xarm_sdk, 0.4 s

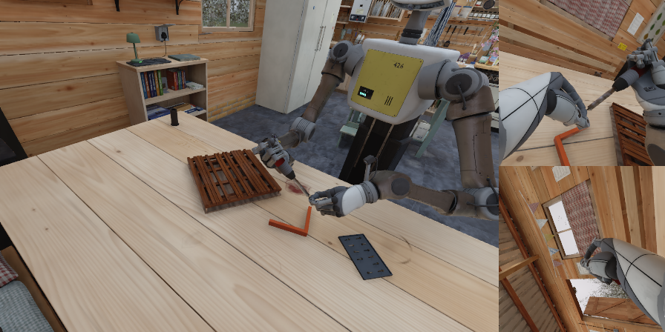R 705 94 327, 4 56 83, 100 4 -7, 0, tips 25 84 119, 25 93 111, 6 51 83, -13 45 79. L 631 180 144, 36 -77 -52, -92 -38 -8, 0, tips 19 -44 123, 20 -56 123, 7 -49 67, -11 -47 60. Base. Camera 1104 475 605, -50 -65 -57, -83 55 9
right.set_servo_cartesian([705.2, 94.0, 326.6, -4.9, -33.6, -85.1])
right.set_gripper_position(0)
right.move_thumb(25.3, 83.7, 119.5)
right.move_index(25.4, 93.2, 110.7)
right.move_middle(5.6, 51.3, 82.9)
right.move_ring(-12.9, 45.5, 78.8)
left.set_servo_cartesian([631.0, 180.4, 143.8, -171.8, -58.3, -74.6])
left.set_gripper_position(0)
left.move_thumb(18.6, -44.4, 122.5)
left.move_index(19.7, -55.7, 123.2)
left.move_middle(6.9, -49.0, 67.4)
left.move_ring(-10.9, -46.7, 60.3)
base.move(0.0, 0.0, 0.0)

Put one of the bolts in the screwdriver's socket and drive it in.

right.set_servo_cartesian([705.1, 94.5, 326.9, -5.0, -33.4, -85.1])
right.set_gripper_position(4)
right.move_thumb(28.2, 96.1, 108.9)
right.move_index(25.1, 81.7, 107.1)
right.move_middle(5.6, 51.0, 79.6)
right.move_ring(-12.3, 46.6, 76.8)
left.set_servo_cartesian([633.1, 181.1, 144.7, -175.7, -58.8, -69.0])
left.move_thumb(18.6, -53.2, 119.2)
left.move_index(20.7, -48.8, 119.9)
left.move_ring(-10.9, -46.3, 60.7)
base.move(-0.2, 0.0, 0.0)
